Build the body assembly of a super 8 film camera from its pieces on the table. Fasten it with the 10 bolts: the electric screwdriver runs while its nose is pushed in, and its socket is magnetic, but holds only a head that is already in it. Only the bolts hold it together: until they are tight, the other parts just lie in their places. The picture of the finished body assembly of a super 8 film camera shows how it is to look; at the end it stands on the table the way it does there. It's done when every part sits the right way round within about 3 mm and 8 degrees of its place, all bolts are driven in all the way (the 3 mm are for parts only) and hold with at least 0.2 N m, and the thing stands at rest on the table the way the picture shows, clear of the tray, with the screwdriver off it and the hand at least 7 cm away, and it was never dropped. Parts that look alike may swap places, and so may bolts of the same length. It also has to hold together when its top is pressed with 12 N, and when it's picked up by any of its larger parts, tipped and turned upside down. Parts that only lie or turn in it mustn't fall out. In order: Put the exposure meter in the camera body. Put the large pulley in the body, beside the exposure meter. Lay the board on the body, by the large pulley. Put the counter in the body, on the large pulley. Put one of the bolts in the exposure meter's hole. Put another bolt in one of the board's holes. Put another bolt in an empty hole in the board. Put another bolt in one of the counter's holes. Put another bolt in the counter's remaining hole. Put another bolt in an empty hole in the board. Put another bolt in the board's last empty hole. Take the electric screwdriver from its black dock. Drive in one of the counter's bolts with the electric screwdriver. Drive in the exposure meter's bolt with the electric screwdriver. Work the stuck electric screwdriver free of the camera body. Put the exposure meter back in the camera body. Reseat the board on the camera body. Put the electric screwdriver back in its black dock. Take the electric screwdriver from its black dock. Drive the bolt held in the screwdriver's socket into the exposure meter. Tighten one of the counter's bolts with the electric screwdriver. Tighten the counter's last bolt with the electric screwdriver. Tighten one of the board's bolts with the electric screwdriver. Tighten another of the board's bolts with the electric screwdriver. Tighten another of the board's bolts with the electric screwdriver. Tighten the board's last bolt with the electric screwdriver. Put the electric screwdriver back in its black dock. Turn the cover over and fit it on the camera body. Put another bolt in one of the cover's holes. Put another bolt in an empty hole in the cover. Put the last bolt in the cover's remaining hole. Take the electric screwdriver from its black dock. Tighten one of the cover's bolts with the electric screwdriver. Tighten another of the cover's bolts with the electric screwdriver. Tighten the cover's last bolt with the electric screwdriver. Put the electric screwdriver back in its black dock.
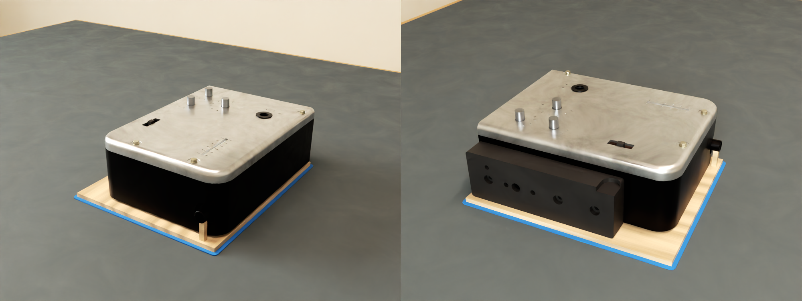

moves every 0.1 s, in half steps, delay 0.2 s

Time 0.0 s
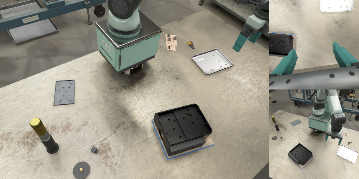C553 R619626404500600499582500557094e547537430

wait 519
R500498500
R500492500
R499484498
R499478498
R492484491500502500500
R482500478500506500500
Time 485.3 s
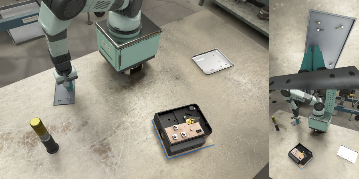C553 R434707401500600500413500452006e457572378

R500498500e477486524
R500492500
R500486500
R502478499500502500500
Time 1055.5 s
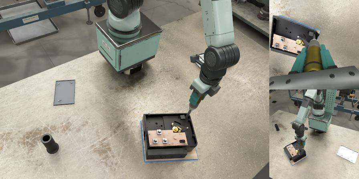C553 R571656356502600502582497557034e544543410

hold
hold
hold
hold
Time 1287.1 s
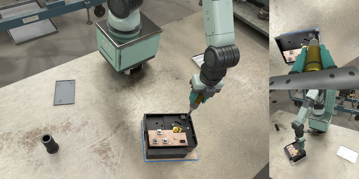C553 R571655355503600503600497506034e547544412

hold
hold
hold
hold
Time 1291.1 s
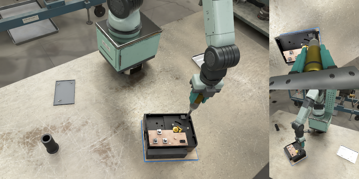C553 R571655355503600502600497506034e547544412

hold
hold
hold
hold
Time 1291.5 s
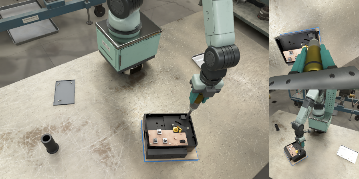C553 R571655355503600502600497506034e547544412

hold
hold
hold
hold
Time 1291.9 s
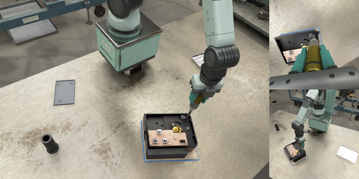C553 R571655355503600502600497506034e547544412

hold
hold
hold
hold
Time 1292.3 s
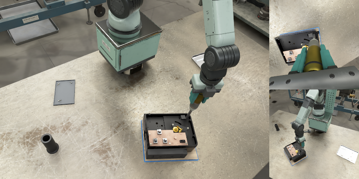C553 R571655355503600502600497506034e547544412

hold
hold
hold
hold
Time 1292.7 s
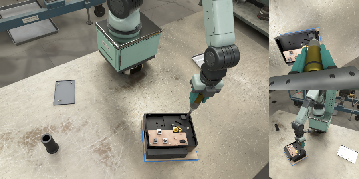C553 R571655355503600502600497506034e547544412

hold
hold
hold
hold
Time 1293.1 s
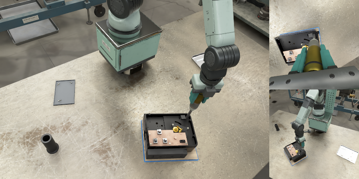C553 R571655355503600502600497506034e547544412

hold
hold
hold
hold
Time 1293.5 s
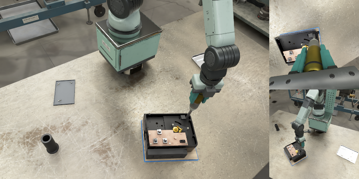C553 R571655355503600502600497506034e547544412

hold
hold
hold
hold
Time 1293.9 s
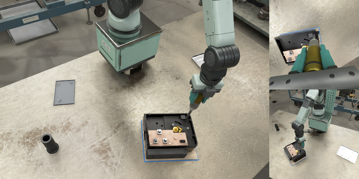C553 R571655355503600502600497506034e547544412

hold
hold
hold
hold
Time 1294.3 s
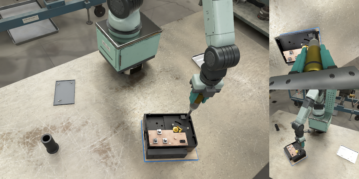C553 R571655355503600502600497506034e547544412

hold
hold
hold
hold
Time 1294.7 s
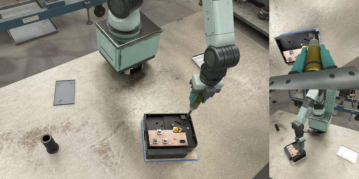C553 R571655355503600502600497506034e547544412

hold
hold
hold
hold
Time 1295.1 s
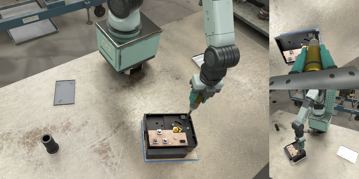C553 R571655355503600502600497506034e547544412

hold
hold
hold
hold
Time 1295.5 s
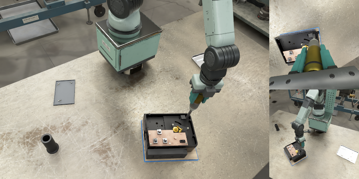C553 R571655355503600502600497506034e547544412

hold
hold
hold
hold
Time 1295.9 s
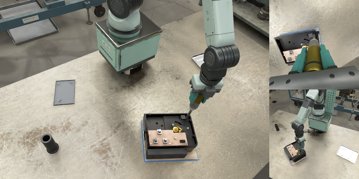C553 R571655355503600502600497506034e547544412

hold
hold
hold
hold
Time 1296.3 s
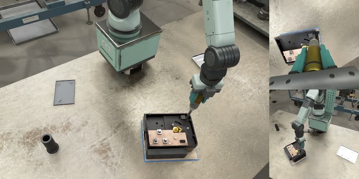C553 R571655355503600502600497506034e547544412

hold
hold
hold
hold
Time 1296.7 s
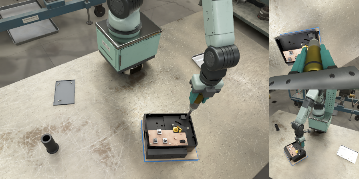C553 R571655355503600503600497506034e547544412

hold
hold
hold
hold
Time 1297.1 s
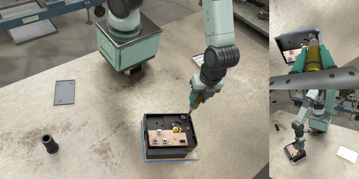C553 R571655355503600502600497506034e547544412

hold
hold
hold
hold
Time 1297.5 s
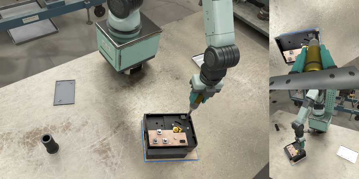C553 R571655355503600502600497506034e547544412

hold
hold
hold
hold
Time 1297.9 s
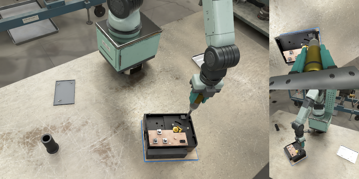C553 R571655355503600502600497506034e547544412

hold
hold
hold
hold
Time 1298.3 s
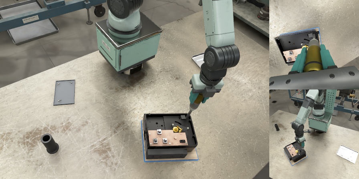C553 R571655355503600502600497506034e547544412

hold
hold
hold
hold
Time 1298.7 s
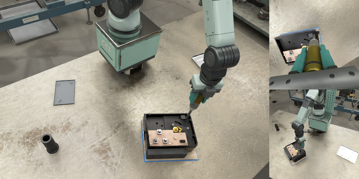C553 R571655355503600502600497506034e547544412

hold
hold
hold
hold
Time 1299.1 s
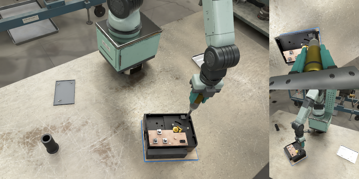C553 R571655355503600502600497506034e547544412

hold
hold
hold
hold
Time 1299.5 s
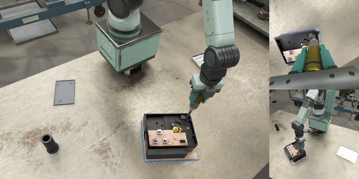C553 R571655355503600503600497506034e547544412

hold
hold
hold
hold
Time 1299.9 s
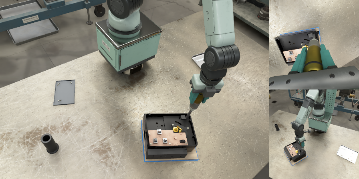C553 R571655355503600502600497506034e547544412

hold
hold
hold
hold
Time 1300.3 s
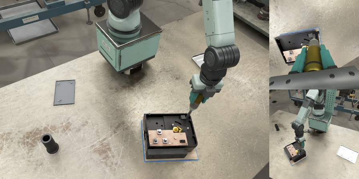C553 R571655355503600502600497506034e547544412

hold
hold
hold
hold
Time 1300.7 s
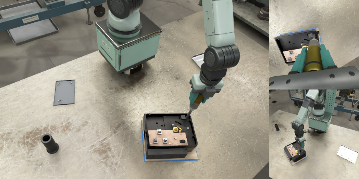C553 R571655355503600503600497506034e547544412

hold
hold
hold
hold
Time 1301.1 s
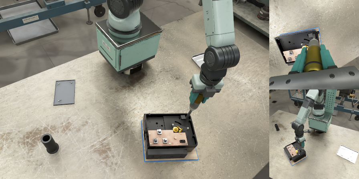C553 R571655355503600502600497506034e547544412

hold
hold
hold
hold
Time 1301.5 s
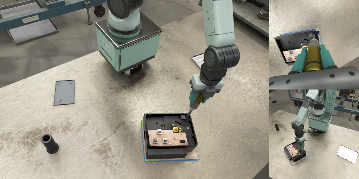C553 R571655355503600503600497506034e547544412

hold
hold
hold
hold
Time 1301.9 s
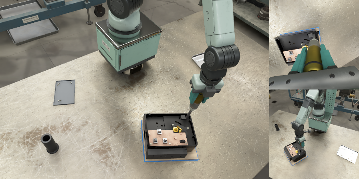C553 R571655355503600502600497506034e547544412

hold
hold
hold
hold
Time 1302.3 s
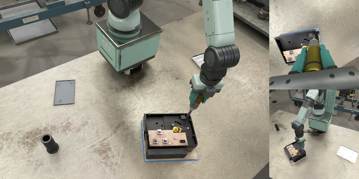C553 R571655355503600502600497506034e547544412

hold
hold
hold
hold
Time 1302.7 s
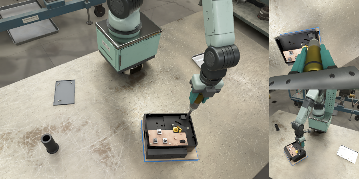C553 R571655355503600502600497506034e547544412

hold
hold
hold
hold
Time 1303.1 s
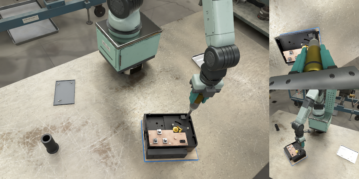C553 R571655355503600503600497506034e547544412

hold
hold
hold
hold
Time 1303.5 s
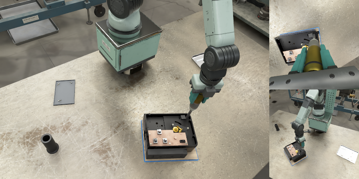C553 R571655355503600502600497506034e547544412

hold
hold
hold
hold
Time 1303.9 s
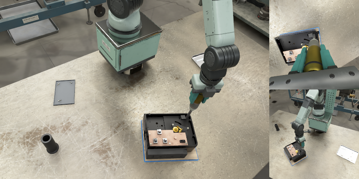C553 R571655355503600502600497506034e547544412

hold
hold
hold
R501498502500500500500
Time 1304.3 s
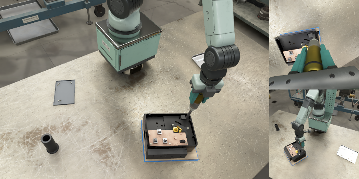C553 R571655355503600502600497506034e547544412

R501498502498500501500
R501498502499500503500
R502498499498500504500
hold
